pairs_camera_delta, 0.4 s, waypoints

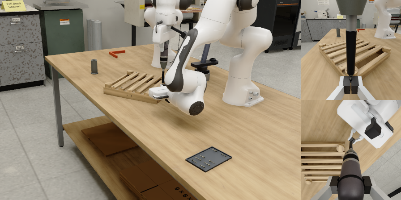R 64 -239 1500, -2 93 38, -41 34 -85, 35. L 64 -65 1562, -44 -35 83, 90 -15 41, 2. Camera 658, 3 -92 -38

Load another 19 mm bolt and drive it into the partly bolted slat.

R: position x=+1 y=+6 z=+1 grip=-35 | L: position x=+0 y=+0 z=+0 grip=-2
